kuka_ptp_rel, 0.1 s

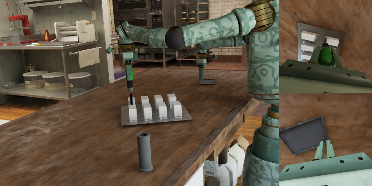R joints 55 47 -56 84 102 -102 48, 512 -310 41, -3 14 -99, -20 97 15, 9. L joints 83 36 -64 59 111 -120 -85, 618 335 182, 1 0 -100, 57 -82 0, 34. Torso joints 302. Base. Camera -203 1546 476, 52 -82 -25, -85 -52 -7

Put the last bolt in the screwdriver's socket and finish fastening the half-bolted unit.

R: GRIP(9.6)
L: GRIP(0.9)
